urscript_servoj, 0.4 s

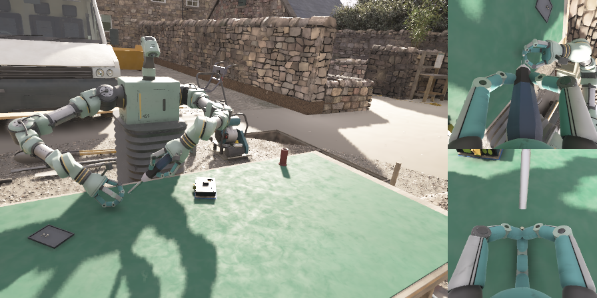R joints 46 69 -63 104 -76 44 -133, 489 -258 39, 35 72 -60, 70 -62 -35, 0, tips 0 -8 131, 7 4 131, -7 4 131. L joints 86 3 -81 53 -84 91 -68, 543 -140 172, -30 -64 -71, 16 -77 62, 26, tips 0 21 144, 16 -11 144, -20 -10 145. Torso joints 282. Base. Camera 1522 -455 650, -80 49 -35, 50 86 7
servoj([0.7974, 1.2080, -1.1074, 1.8074, -1.3318, 0.7746, -2.3139]) # right
rq_move(254) # right
set_thumb([0.000, -0.008, 0.131]) # right
set_index([0.007, 0.004, 0.131]) # right
set_middle([-0.007, 0.004, 0.131]) # right
servoj([1.5039, 0.0505, -1.4197, 0.9284, -1.4662, 1.5807, -1.1844]) # left
rq_move(209) # left
set_thumb([0.000, 0.021, 0.144]) # left
set_index([0.016, -0.011, 0.144]) # left
set_middle([-0.020, -0.010, 0.145]) # left
set_torso([0.282])
set_base([0.000, 0.000, 0.0000])

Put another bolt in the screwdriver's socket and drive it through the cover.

servoj([0.7976, 1.2080, -1.1076, 1.8081, -1.3326, 0.7741, -2.3131]) # right
rq_move(255) # right
set_thumb([0.000, -0.006, 0.130]) # right
set_index([0.005, 0.003, 0.130]) # right
set_middle([-0.005, 0.003, 0.129]) # right
servoj([1.4862, 0.0238, -1.4214, 0.9215, -1.4713, 1.5530, -1.1671]) # left
rq_move(236) # left
set_thumb([0.000, -0.006, 0.128]) # left
set_index([-0.014, 0.011, 0.118]) # left
set_middle([0.014, 0.011, 0.118]) # left
